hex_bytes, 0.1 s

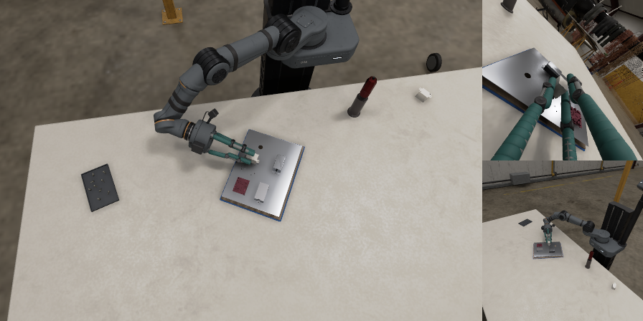R 11 929 422, 93 18 -33, 15 -98 -10, 28. Base. Camera 1002, -2 92 40, 100 2 0

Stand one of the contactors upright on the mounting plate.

8027CB8017B17F47F2D5F800800800
